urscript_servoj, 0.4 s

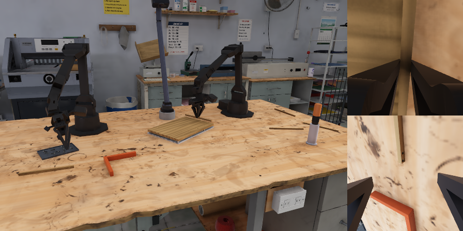R joints -27 -2 133 58 33 13, 426 -555 833, 60 20 -78, -79 0 -61, 61. L joints 73 8 116 -1 56 103, 163 134 805, 1 0 -100, -50 87 0, 8. Camera 1417 -471 1230, -90 33 -29, 34 94 1
servoj([-0.4764, -0.0312, 2.3271, 1.0047, 0.5696, 0.2292]) # right
rq_move(20) # right
servoj([1.2781, 0.1437, 2.0188, -0.0088, 0.9766, 1.8033]) # left
rq_move(224) # left

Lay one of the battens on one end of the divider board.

servoj([1.2780, 0.1528, 2.0218, -0.0093, 0.9712, 1.7961]) # left
rq_move(255) # left
